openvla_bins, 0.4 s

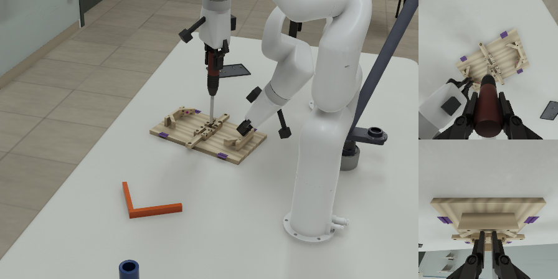R 108 -38 1679, -50 56 66, -52 42 -75, 11. L 14 -227 1618, -4 86 52, -50 -46 73, 34. Camera 896, 4 -86 -51

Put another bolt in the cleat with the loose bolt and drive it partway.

128 129 128 128 128 128 32 126 135 131 128 128 128 0
